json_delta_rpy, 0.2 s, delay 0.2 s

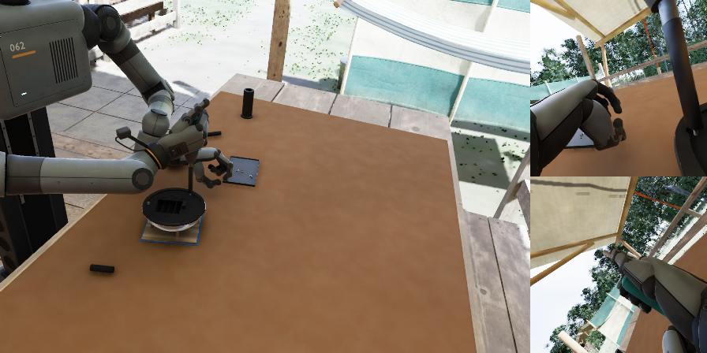R 510 98 1038, -36 88 31, 93 31 19, 0, tips 70 94 78, 24 39 86, 6 33 78, -12 29 72. L 556 167 810, 66 12 -74, -53 -63 -57, 1, tips 17 -34 107, 25 -59 109, 6 -43 75, -13 -40 67. Base. Camera 1068 -659 1478, -36 76 -55, 87 49 10

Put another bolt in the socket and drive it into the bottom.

{"right": {"position": {"x": -0.2, "y": -0.2, "z": -0.5}}}
